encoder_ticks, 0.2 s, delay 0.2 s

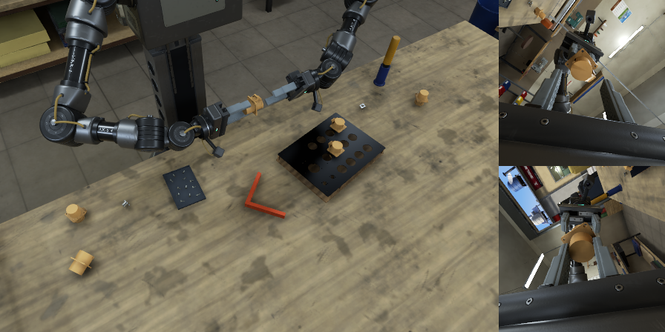R joints 46 40 -60 107 -27 26 -22, 478 -31 271, -1 100 -2, -23 -2 -97, 32. L joints 73 47 -108 107 15 31 7, 479 68 271, 0 -100 0, 50 1 87, 56. Torso joints 760. Base. Camera 1138 -460 1047, -49 34 -80, 54 84 3
2566,2508,1370,3261,1745,2338,1797,32,2877,2586,817,3264,2214,2400,2126,56,760,0,0,2048

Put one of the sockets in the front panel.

2557,2503,1374,3263,1756,2337,1801,0,2877,2586,817,3265,2213,2400,2125,56,760,0,0,2048
